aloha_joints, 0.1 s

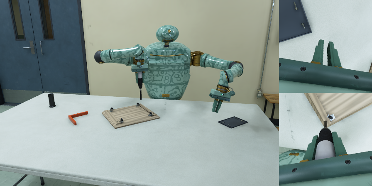R joints 118 53 -83 135 -112 118 29, 378 -188 200, 1 2 -100, 26 -97 -2, 31. L joints 95 52 -81 87 -115 94 14, 600 279 80, 9 -24 -97, 13 -96 25, 11. Torso joints 197. Base. Camera 1825 -62 578, -95 -9 -30, -9 100 -2
[1.659, 0.901, -1.415, 1.511, -2.014, 1.639, 0.236, 0.10, 2.060, 0.921, -1.440, 2.358, -1.952, 2.061, 0.510, 0.28, 0.197, 0.000, 0.000, 0.000]

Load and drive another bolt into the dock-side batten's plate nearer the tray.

[1.656, 0.893, -1.437, 1.455, -2.099, 1.679, 0.483, 0.10, 2.040, 0.928, -1.457, 2.380, -1.975, 2.050, 0.521, 0.01, 0.197, 0.000, 0.000, 0.000]
